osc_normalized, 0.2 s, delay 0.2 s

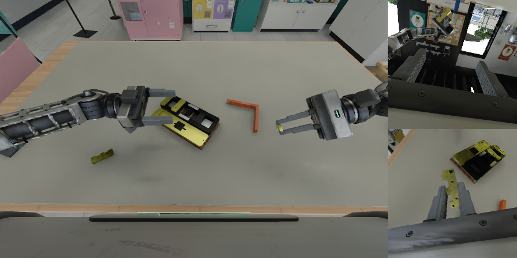R 325 -245 136, -1 86 -51, 84 28 46, 19. L 371 65 170, 0 -100 0, 100 0 0, 86. Base. Head 0 57. Camera 110 0 455, 55 0 -84, 0 -100 0

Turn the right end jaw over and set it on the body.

[0.051, 0.273, 0.038, 0.155, -0.282, 0.110, 0.83, 0.000, 0.000, 0.000, 0.000, 0.000, 0.000, -0.56, 0.000, 0.000, 0.000, 0.000, 0.000]
